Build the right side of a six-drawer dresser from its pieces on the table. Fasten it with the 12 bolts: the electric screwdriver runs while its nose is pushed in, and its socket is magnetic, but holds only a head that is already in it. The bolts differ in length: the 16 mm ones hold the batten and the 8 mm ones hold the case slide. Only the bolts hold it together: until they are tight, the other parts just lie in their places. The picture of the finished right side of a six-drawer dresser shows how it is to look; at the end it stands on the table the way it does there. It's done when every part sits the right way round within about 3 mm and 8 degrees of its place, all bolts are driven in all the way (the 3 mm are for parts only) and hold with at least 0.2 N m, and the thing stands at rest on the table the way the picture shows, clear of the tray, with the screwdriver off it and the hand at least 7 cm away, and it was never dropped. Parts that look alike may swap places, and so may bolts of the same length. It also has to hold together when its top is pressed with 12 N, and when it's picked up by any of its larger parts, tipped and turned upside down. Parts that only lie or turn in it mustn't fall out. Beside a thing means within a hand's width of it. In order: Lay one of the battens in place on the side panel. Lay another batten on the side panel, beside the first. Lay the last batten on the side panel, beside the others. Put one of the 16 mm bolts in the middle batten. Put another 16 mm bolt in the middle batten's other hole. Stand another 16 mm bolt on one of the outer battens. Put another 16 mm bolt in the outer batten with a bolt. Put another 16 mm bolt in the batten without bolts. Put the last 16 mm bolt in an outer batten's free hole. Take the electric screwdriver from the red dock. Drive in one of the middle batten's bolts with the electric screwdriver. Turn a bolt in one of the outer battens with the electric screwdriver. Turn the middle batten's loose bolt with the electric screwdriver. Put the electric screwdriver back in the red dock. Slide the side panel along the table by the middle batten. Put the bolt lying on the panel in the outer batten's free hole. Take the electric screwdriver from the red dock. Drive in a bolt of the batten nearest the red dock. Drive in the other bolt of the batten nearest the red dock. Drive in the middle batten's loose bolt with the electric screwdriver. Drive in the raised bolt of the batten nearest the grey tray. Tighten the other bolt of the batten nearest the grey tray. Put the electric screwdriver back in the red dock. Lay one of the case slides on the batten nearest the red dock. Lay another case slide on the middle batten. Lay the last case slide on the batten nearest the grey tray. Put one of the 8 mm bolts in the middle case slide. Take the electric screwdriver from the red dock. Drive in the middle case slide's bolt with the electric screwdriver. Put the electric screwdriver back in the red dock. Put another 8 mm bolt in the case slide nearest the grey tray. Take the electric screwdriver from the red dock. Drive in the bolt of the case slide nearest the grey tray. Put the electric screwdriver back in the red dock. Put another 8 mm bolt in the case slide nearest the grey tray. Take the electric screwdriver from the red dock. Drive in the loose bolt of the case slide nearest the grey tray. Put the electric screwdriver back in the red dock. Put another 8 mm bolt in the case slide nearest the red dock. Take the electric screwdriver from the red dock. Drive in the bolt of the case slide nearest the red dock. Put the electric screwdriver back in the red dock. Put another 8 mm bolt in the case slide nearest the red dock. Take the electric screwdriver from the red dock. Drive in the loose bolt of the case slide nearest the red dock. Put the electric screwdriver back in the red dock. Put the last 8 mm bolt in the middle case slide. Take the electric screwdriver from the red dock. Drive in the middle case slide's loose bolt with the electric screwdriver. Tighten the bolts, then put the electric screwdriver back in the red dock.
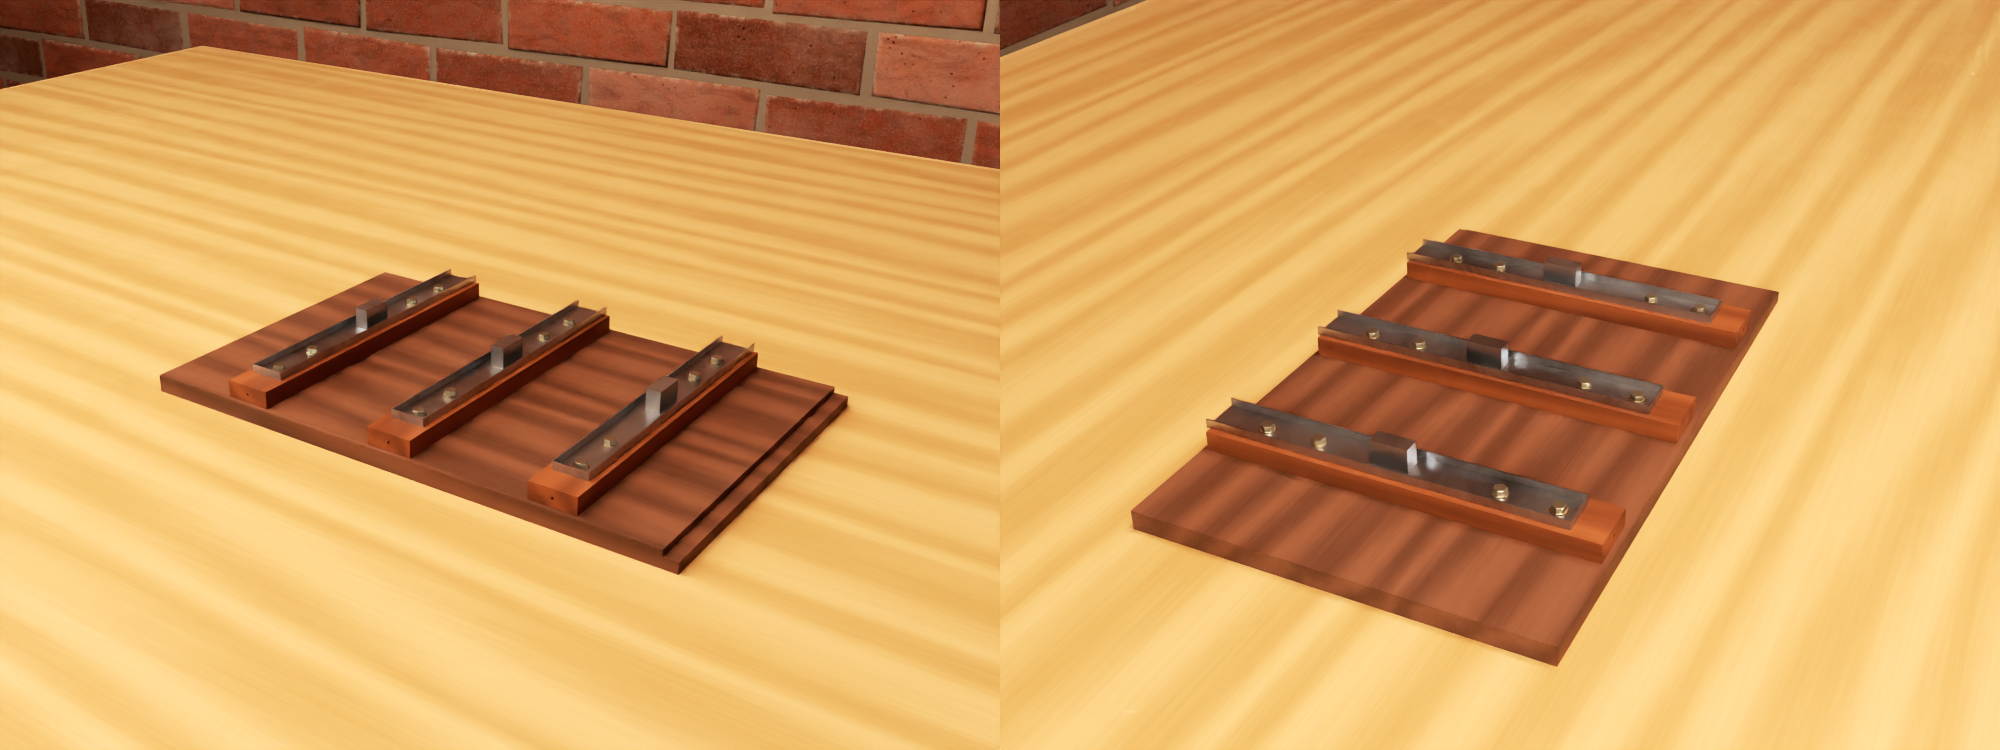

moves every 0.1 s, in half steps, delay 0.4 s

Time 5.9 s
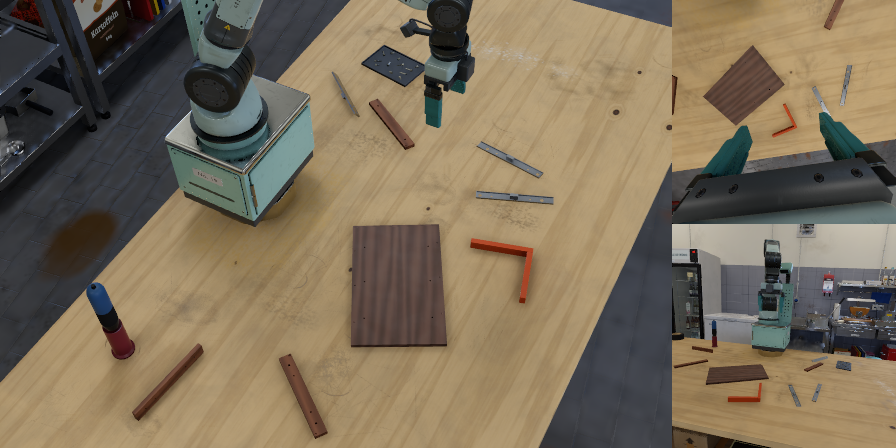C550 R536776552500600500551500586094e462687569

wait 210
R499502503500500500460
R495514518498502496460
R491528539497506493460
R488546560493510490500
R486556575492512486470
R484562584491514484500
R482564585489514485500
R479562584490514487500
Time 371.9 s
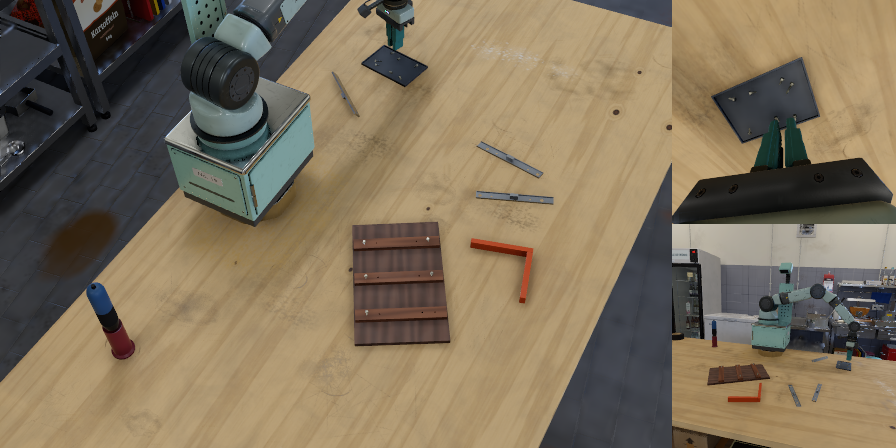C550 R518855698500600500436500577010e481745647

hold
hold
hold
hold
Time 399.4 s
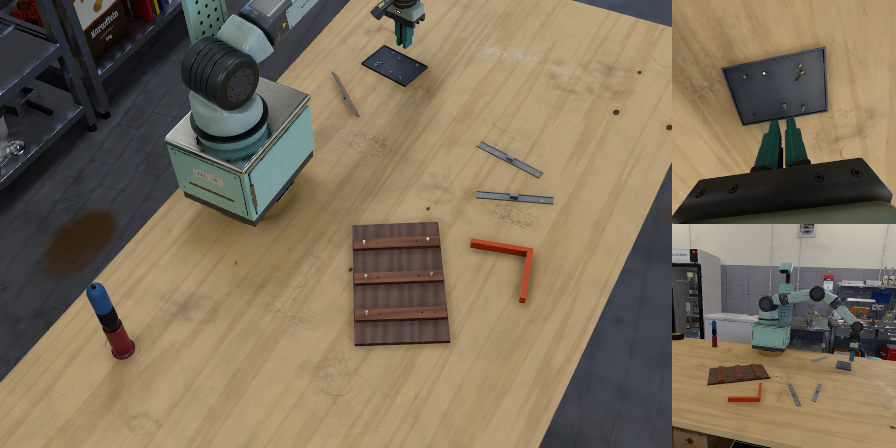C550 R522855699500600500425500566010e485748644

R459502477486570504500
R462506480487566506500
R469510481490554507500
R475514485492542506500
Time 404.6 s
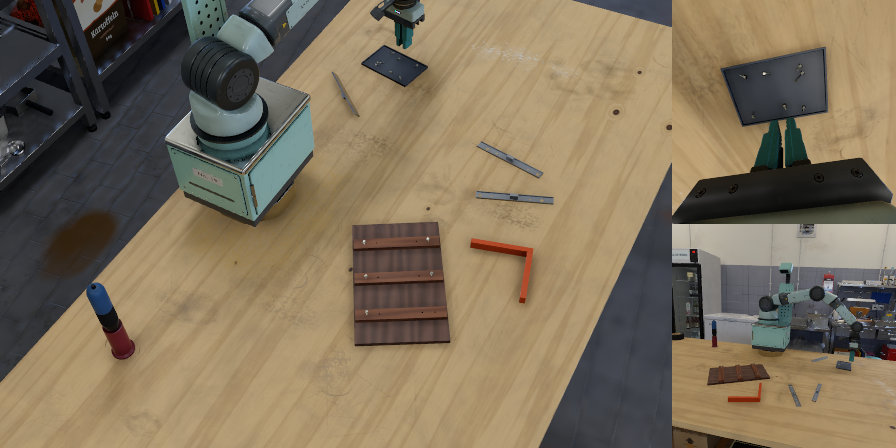C550 R522855699500600500425500566010e485748644

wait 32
R492498497497514499500
R481494491494530501500
R469494485490550502500
R461496478486566502500
R459500477485568505500
R461506478485564507500
R467510480487558506500
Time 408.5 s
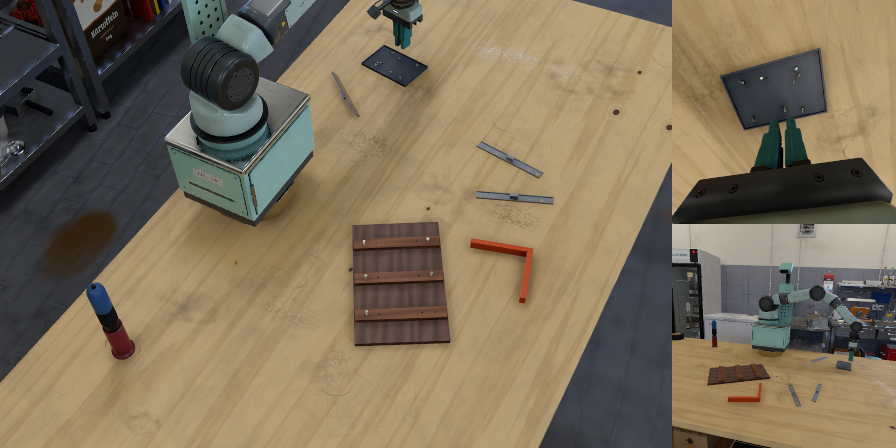C550 R521854698500600498432501573010e483747645

R473512484491546504500
R482518490495528504500
R492524493497514503500
R498518496
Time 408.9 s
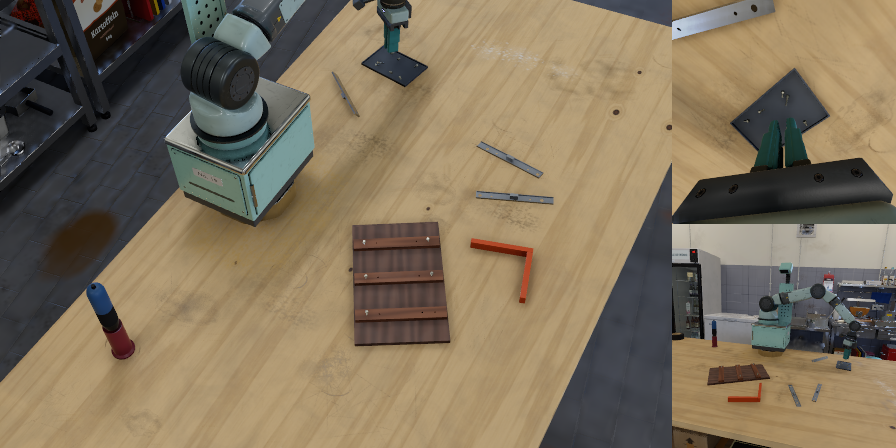C550 R513854693494599490471508595010e479745648

R500508500
hold
hold
hold
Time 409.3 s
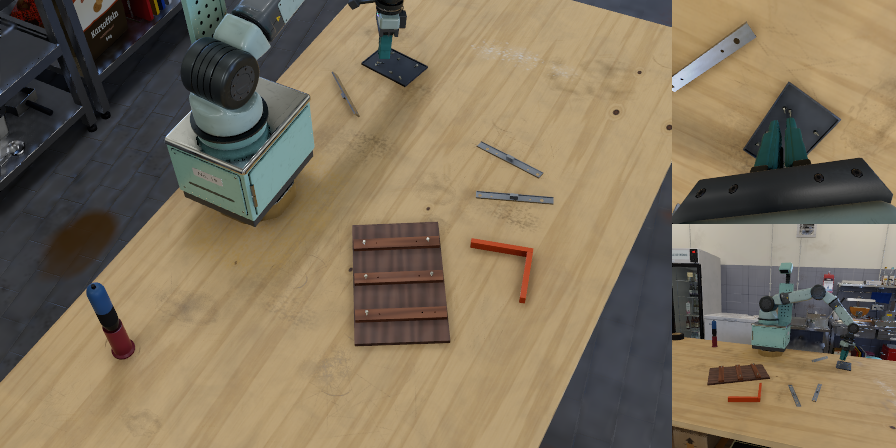C550 R509858691488598487494512599010e478747649

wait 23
R499500498502510499500
R501498497502526499500
R502496495501546497500
R501496493502564495500
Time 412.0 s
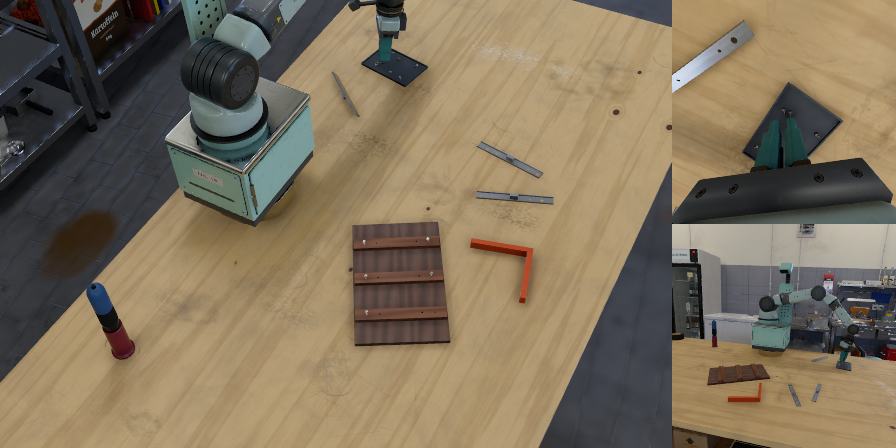C550 R509859691488598487494512599010e478748650

R498494492504574494500
R499494489504580494500
R499494489502582495500
R501494488500582496500
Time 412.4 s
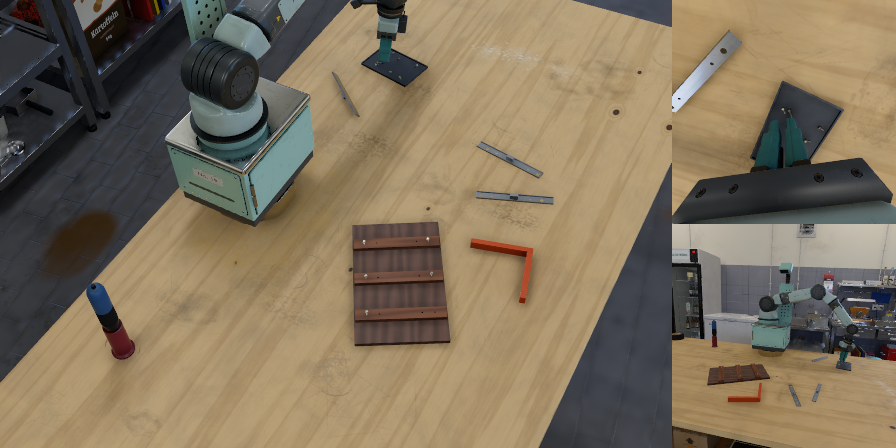C550 R509859690487599491517511598010e478746649

R500494491499582494500
R500494491499580494500
R499496489498580495500
R499496489498582495500
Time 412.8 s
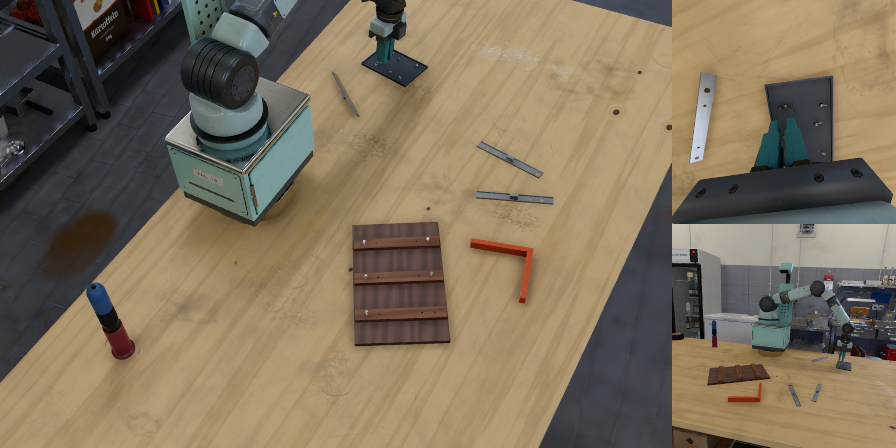C550 R509857688489599500568508573010e476741648

R498496492496578495500
R500494491496578495500
R499496489494576496500
R500496491495572498500
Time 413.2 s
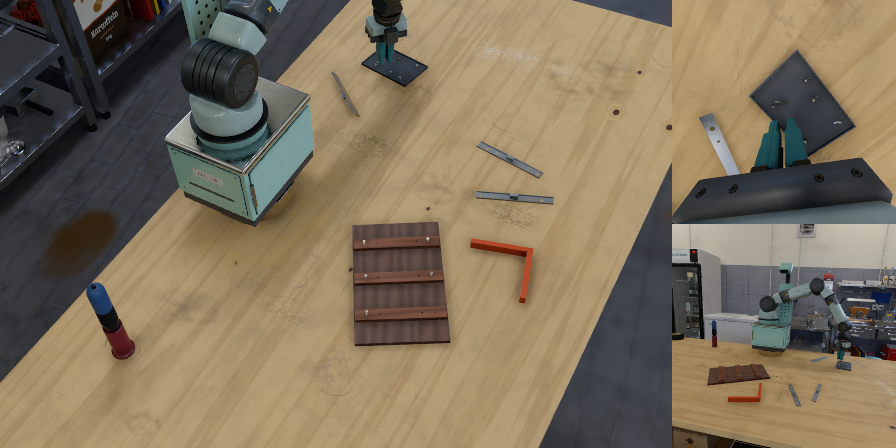C550 R509856685494600504597505523010e471737650

R500496491495562498500
R501496493497552497500
R498498496497540499500
R498498496497528499500
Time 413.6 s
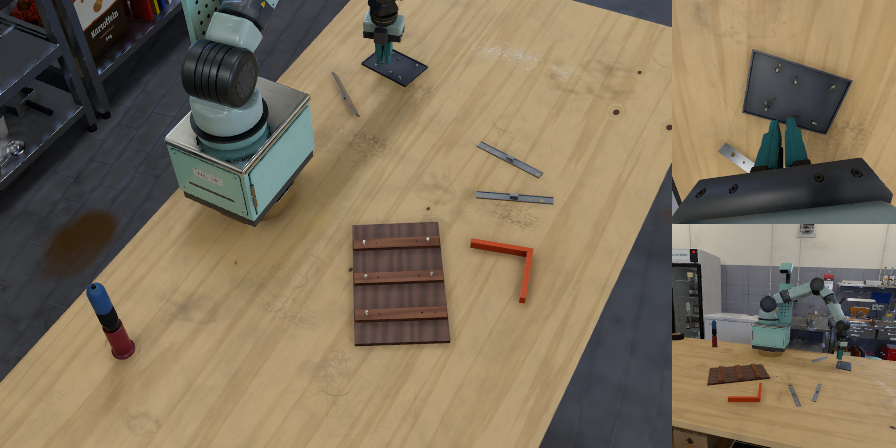C550 R509855684498600503595502468010e464736653

R499498498497518499500
hold
hold
hold
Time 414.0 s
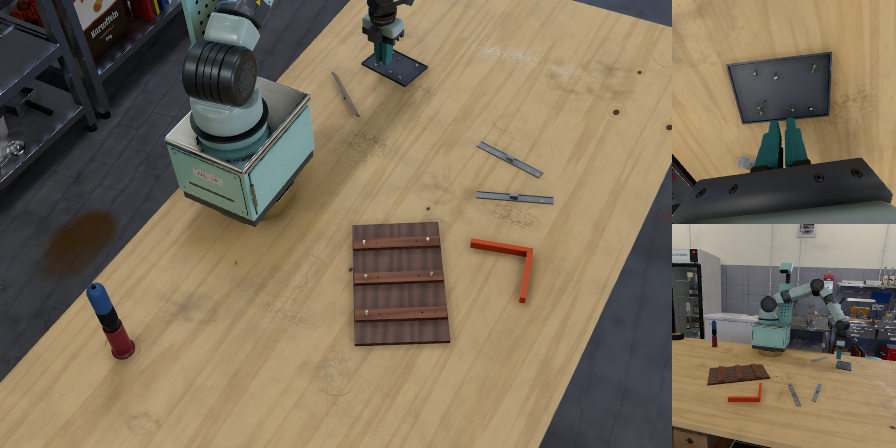C550 R508855682500600501578500438010e459737656

hold
hold
hold
hold
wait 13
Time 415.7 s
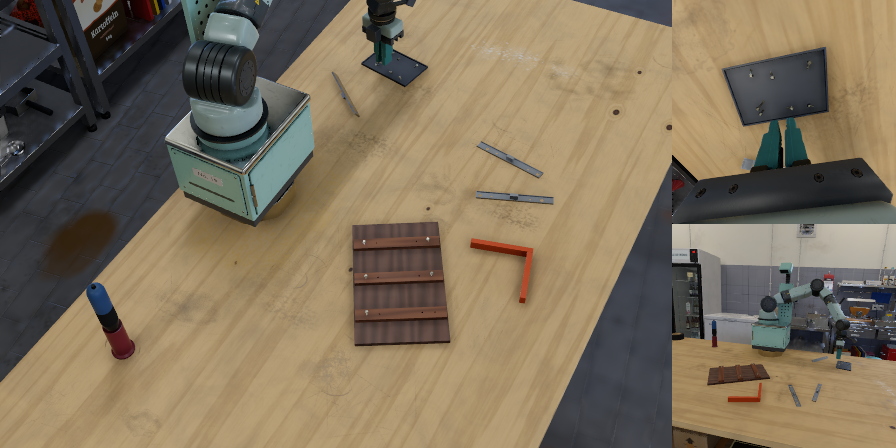C550 R508855682500600500575500434010e458737657

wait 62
R500500500500492500500
R502502504500476500500
R503502507501458502500
R505502511501440502500
R505502511500428500500
R506504513500420500500
R504504514500420500500
R505504511500422500500
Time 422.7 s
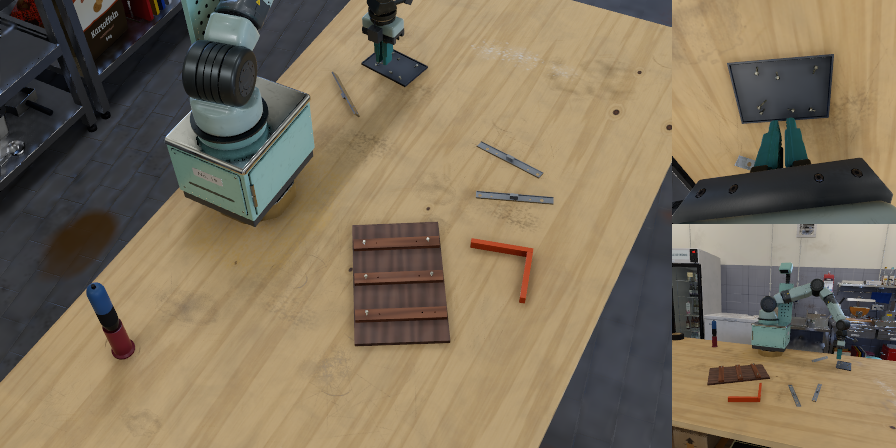C550 R509855683500600500584500446010e460737656

R504504514500422500500
R506504513500422500500
R506504513501422502500
R507504510501420502500
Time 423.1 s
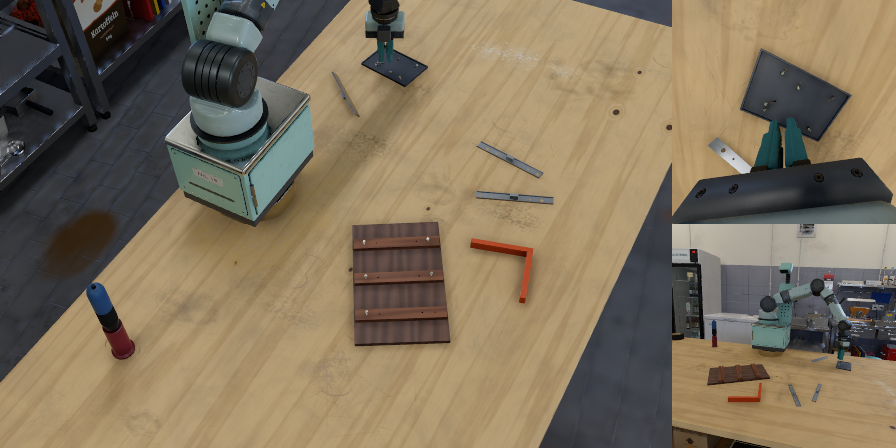C550 R510856685500600500600500497010e464737654

R505504511500422500500
R504504514500422500500
R504504514500424500500
R505504511500430500500
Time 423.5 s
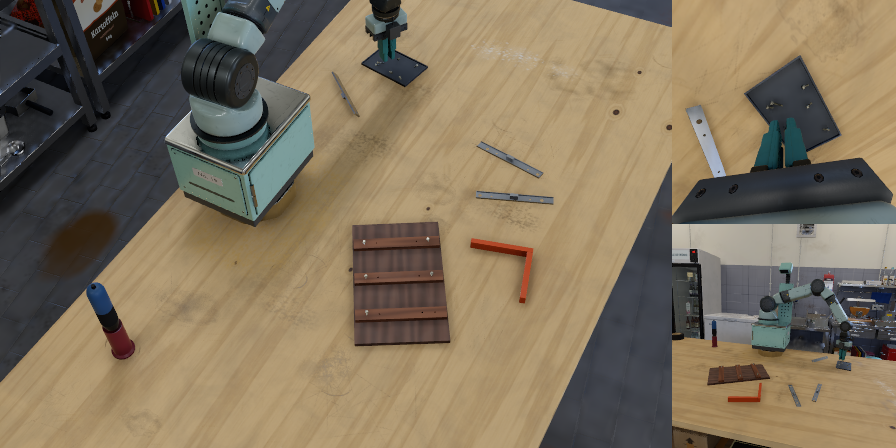C550 R511856688500600500586500551010e469738652

R504506509500440500500
R503504507500450500500
R502508505500462500500
R502514504500478500500
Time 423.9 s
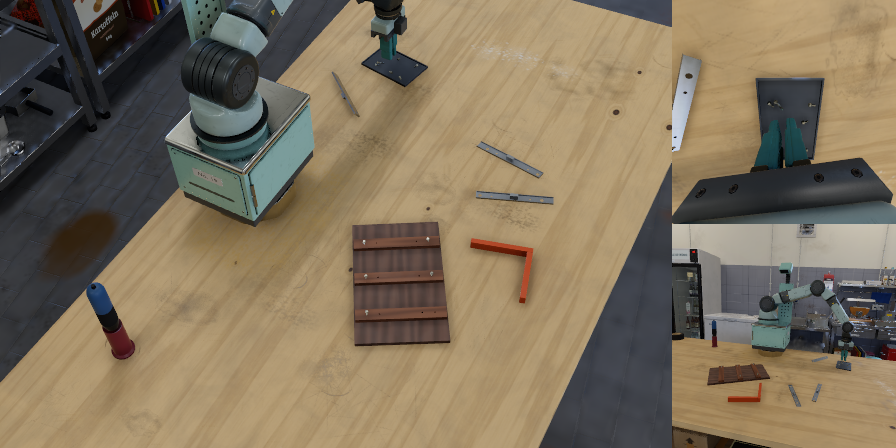C550 R513857691500600500545500589010e474740649

R501516502500488500500
hold
R500502500
hold
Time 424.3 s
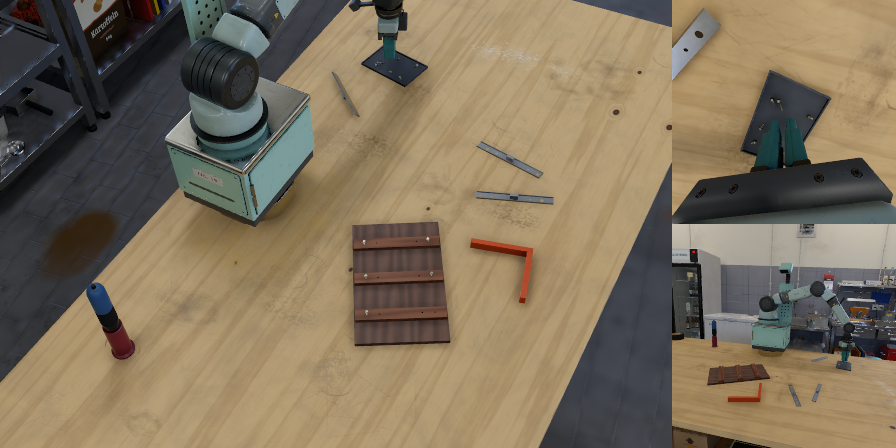C550 R513858693500600499510500600010e477741648

hold
hold
hold
hold
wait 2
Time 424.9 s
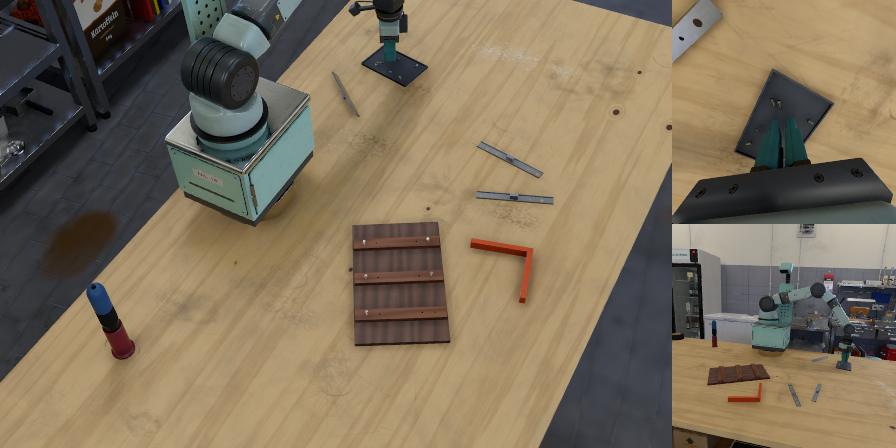C550 R513860693500600500504500600010e478743648

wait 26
R498502501
R491508500
R483516501501500502500
R485520500
R494518501
R498510501
hold
hold
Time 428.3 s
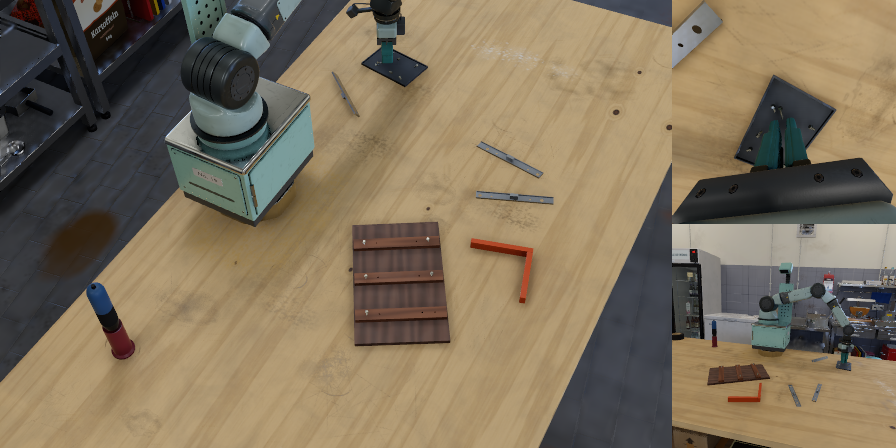C550 R511862693500600500504500600010e477744649

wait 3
R500502500
R500504500500500500497
R500504500500498500507
hold
hold
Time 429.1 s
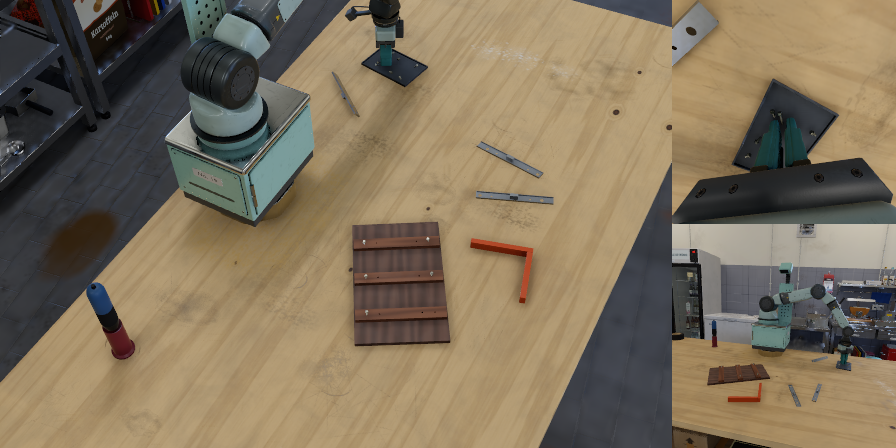C550 R511864693500600500504500600010e477745649

R500500500500500500497
hold
hold
hold
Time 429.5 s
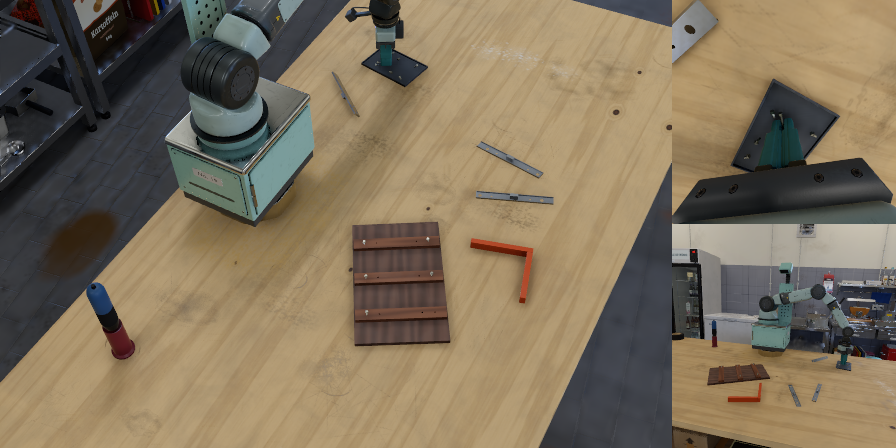C550 R511865693500600500504500600007e477746649

hold
hold
hold
hold
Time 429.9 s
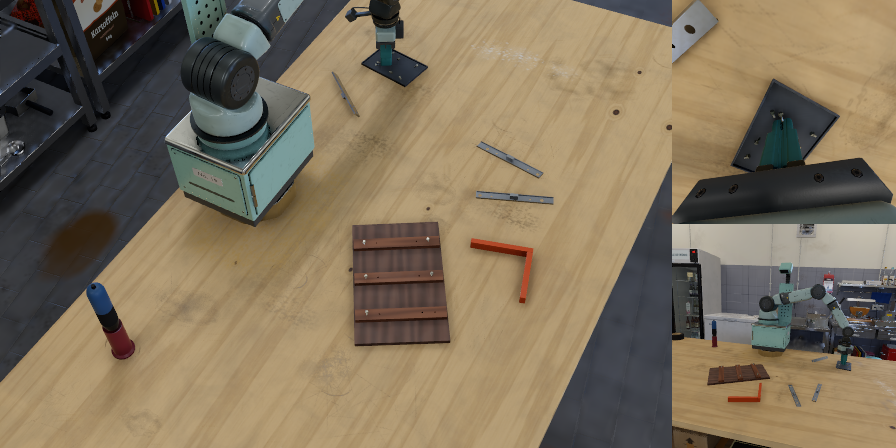C550 R511865693500600500504500600002e477746649

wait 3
R505492498
R513482494
R526482490
R537494485
R540502486
R530506489
R518508496
R510514498
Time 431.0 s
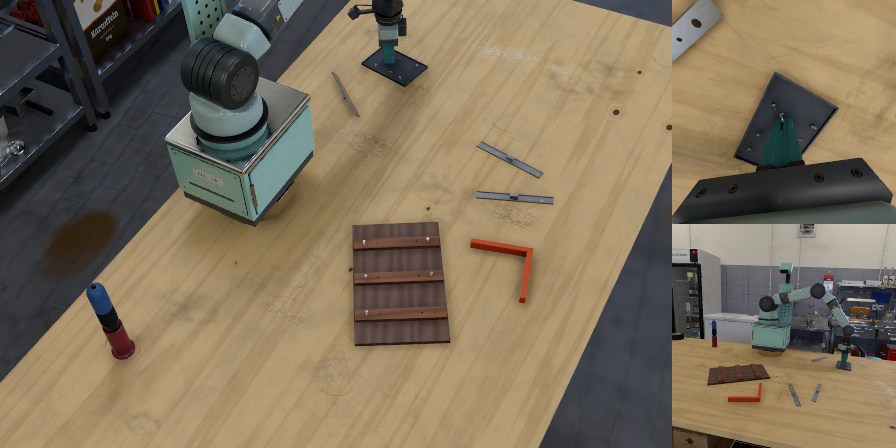C550 R513862692500600500504500600002e478744648

R503512501
R500506500
hold
hold
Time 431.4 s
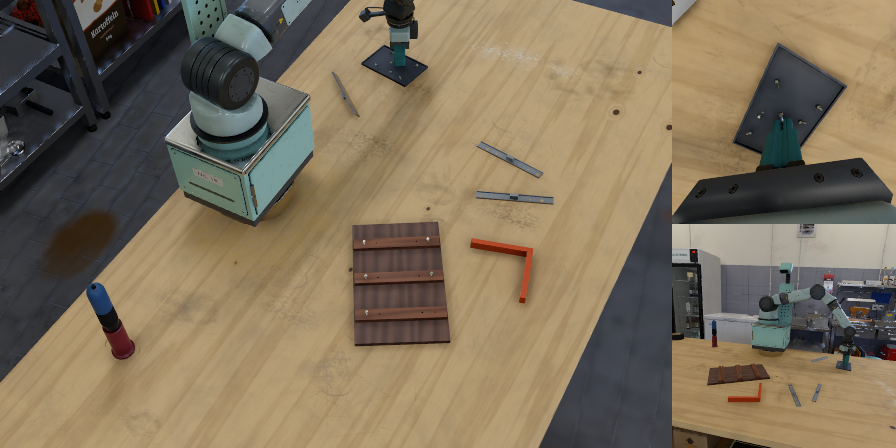C550 R520863690499600500504500600002e482746646

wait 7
R500500500500500500508
hold
hold
hold
R500496500
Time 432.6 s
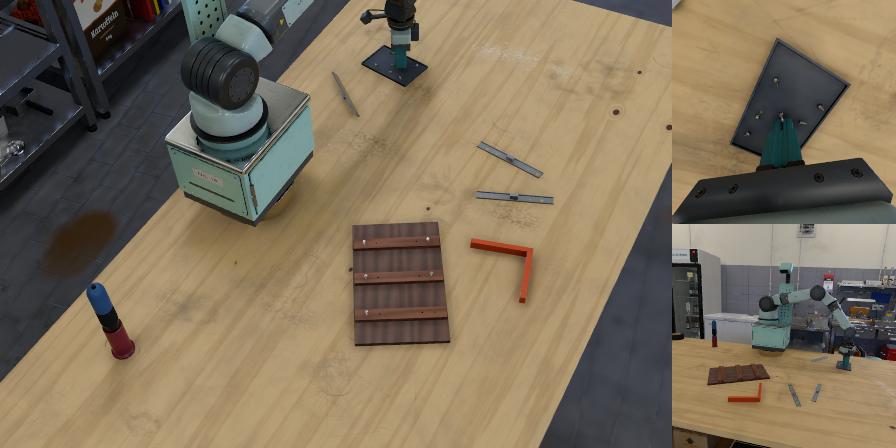C550 R520865690500600500504500600002e483748646

R502484499
R504474500
R507476501
R509482500
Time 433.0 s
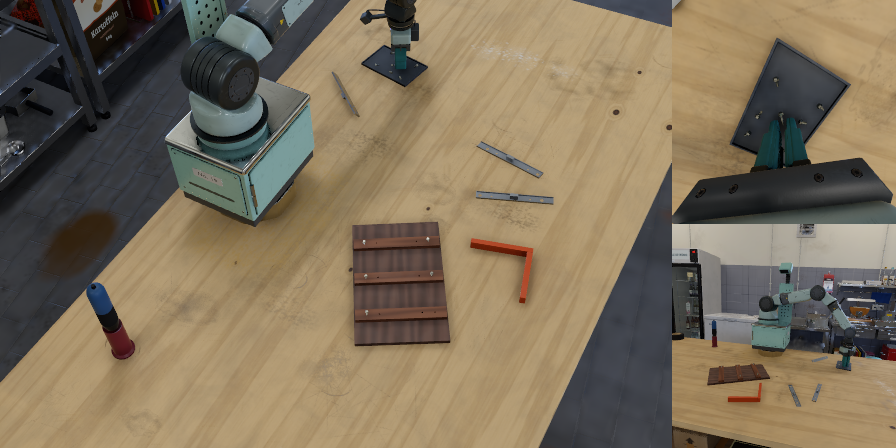C550 R520865690500600500504500600010e483748646

hold
hold
hold
hold
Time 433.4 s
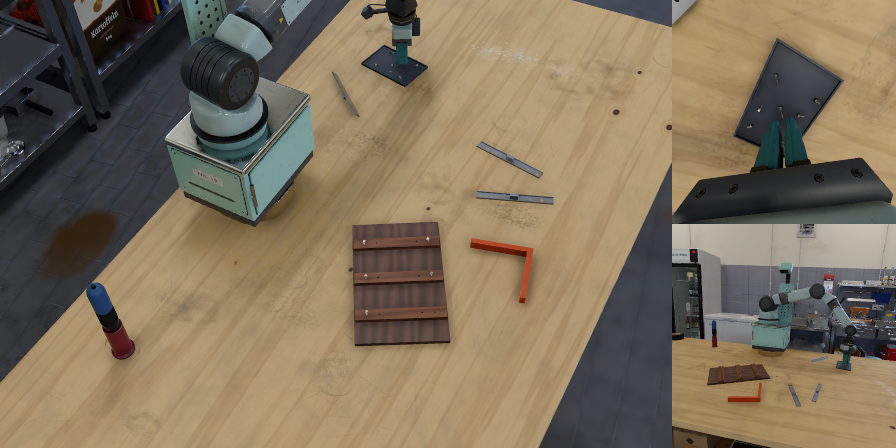C550 R521860690500600500504500600010e482745645

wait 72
R498500501
R483502501
R467504500
R456506500499498498500
R458508499
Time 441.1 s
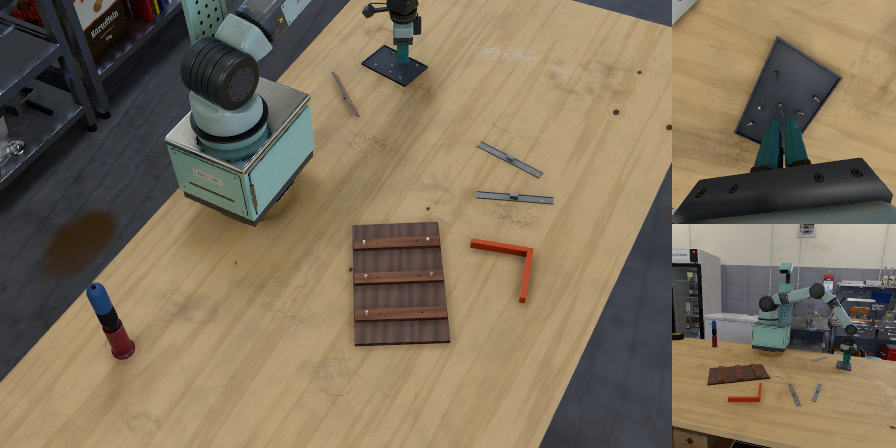C550 R521860690500600500504500600010e483745645

R467510500
R479512498
R489514501
R496516500
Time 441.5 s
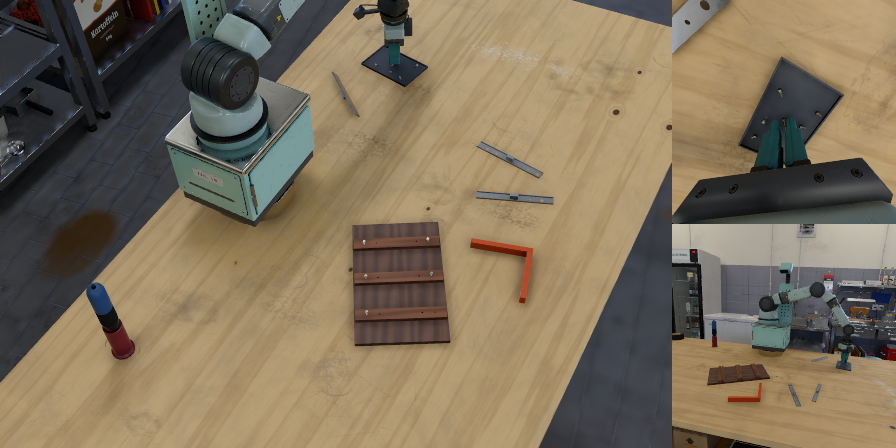C550 R515861690500600500503500600010e480743646

hold
hold
R501500502
hold
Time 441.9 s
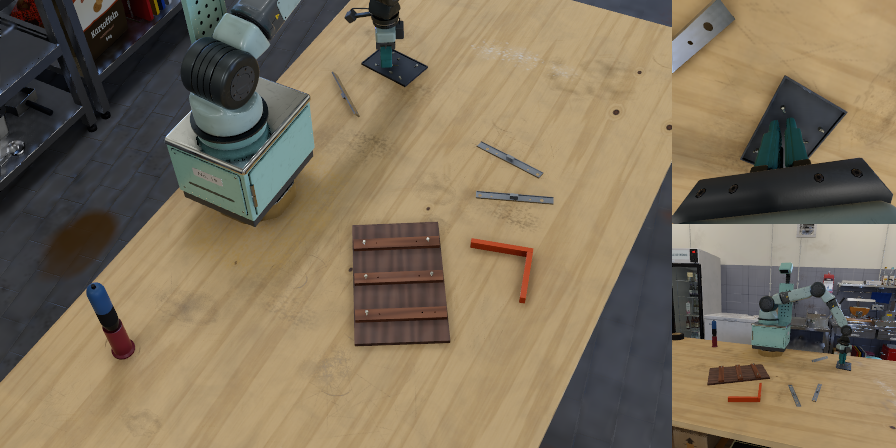C550 R511863690501600500503500600010e477742648

hold
hold
R500502500
hold
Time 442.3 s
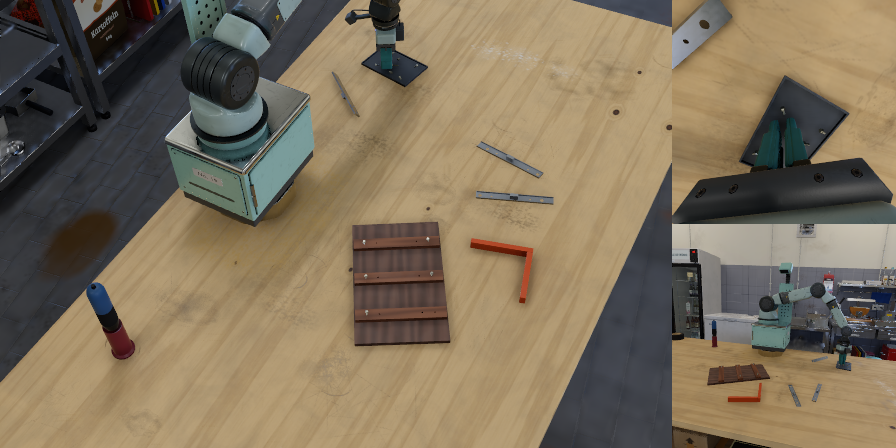C550 R511864690500600500503500600010e478743648

R500502500
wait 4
R500500500502500499503
hold
hold
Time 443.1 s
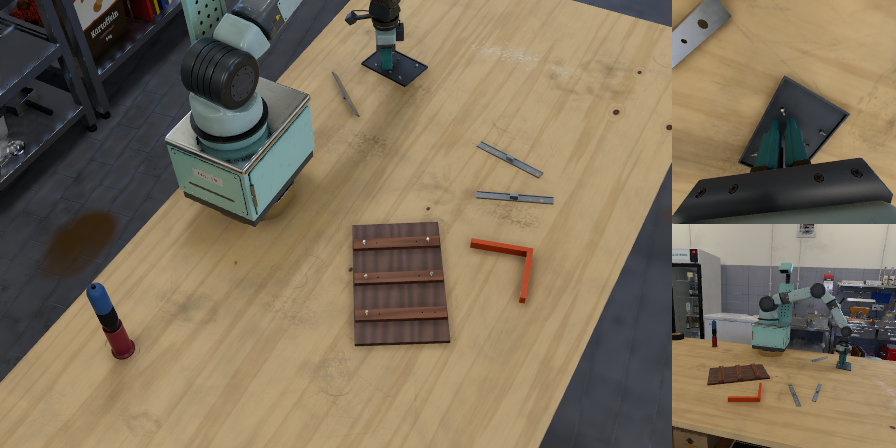C550 R511865690500600500503500600010e478744649

R500500500500500500495
hold
hold
R500500500500500500497
hold
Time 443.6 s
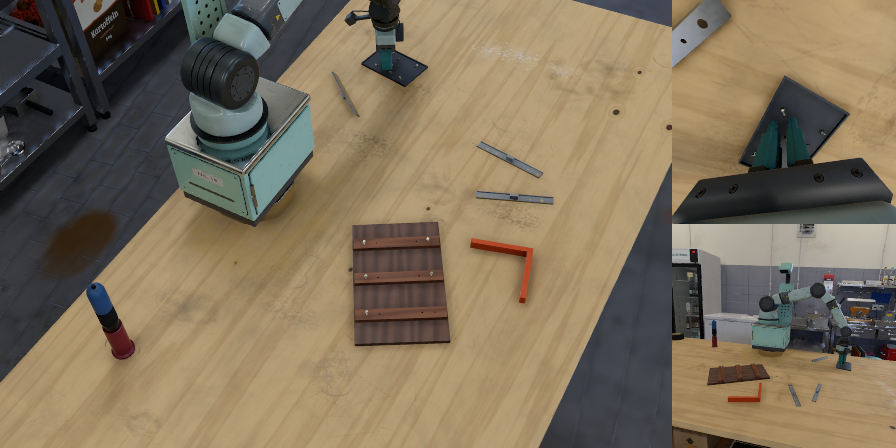C550 R511865690501600500503500600013e478743648

hold
hold
hold
hold
